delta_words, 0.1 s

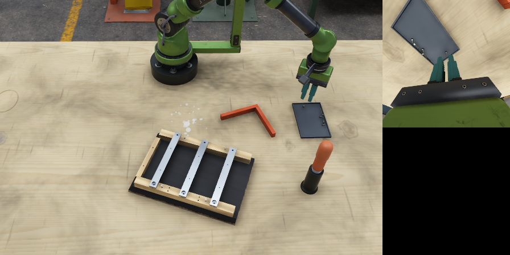R 378 927 914, 0 100 0, -89 0 45, 13. Camera 983, 0 77 64, 100 0 0

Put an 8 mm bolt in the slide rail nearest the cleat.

R left 1 down 3 near 1
